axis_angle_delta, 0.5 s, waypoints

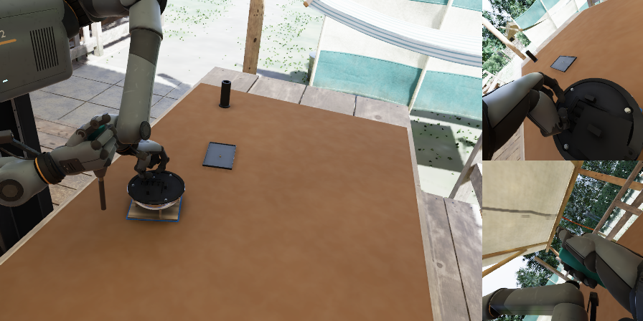R 517 -105 1083, -1 95 32, 98 -4 17, 0, tips 69 94 78, 24 36 85, 6 25 70, -12 22 63. L 469 66 830, 5 7 -100, 0 -100 -7, 3, tips 17 -33 108, 25 -60 109, 6 -44 75, -13 -41 66. Base. Camera 1046 -617 1478, -35 76 -55, 87 48 10

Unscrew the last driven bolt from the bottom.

right position: -0.1 0.0 0.1; rotation: -0.99 -0.11 0.04 0.3; thumb: -0.3 0.1 0.1; index: 0.0 -0.1 -0.6; middle: 0.0 0.1 -0.5; ring: 0.0 0.2 -0.6
left position: 0.2 0.0 -0.5; rotation: -0.29 -0.94 -0.19 0.2; gripper: 0.3; thumb: 0.0 0.0 0.0; index: 0.0 0.0 0.0; middle: 0.0 0.0 0.0; ring: 0.0 0.0 0.0
